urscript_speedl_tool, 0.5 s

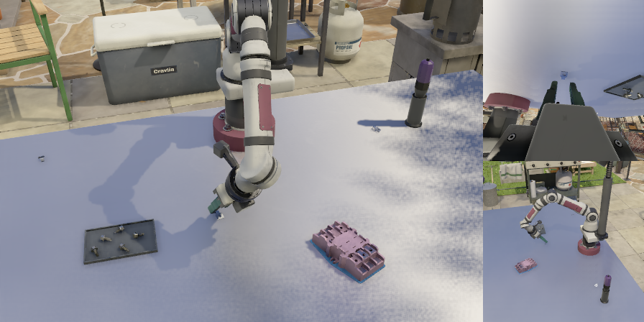R -56 706 793, -34 80 50, -83 -1 -55, 24. Camera 744, -1 59 80, 100 1 0

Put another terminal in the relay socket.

speedl(in_tool([0.006, 0.002, 0.012, 0.07, 0.02, 0.08]), a=5)
rq_move(177)
